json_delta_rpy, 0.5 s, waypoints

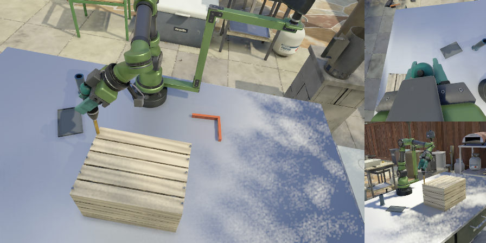R 399 -103 333, 12 -70 -71, -98 -17 0, 39. Camera 820 168 840, -64 1 -77, -13 98 12

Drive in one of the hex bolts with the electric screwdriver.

{"arm": {"position": {"x": 0.0, "y": 0.0, "z": -5.1}, "rotation": {"roll": 0.1, "pitch": 0.0, "yaw": -0.1}, "grip": 0.31}}
